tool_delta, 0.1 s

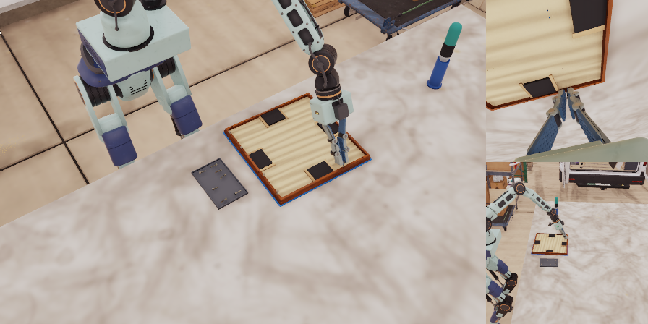R 258 1049 867, 24 88 -40, 86 0 51, 6. Base. Camera 1099, -1 78 63, 100 1 0

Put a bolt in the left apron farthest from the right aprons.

R500500500500500500499 B500500500
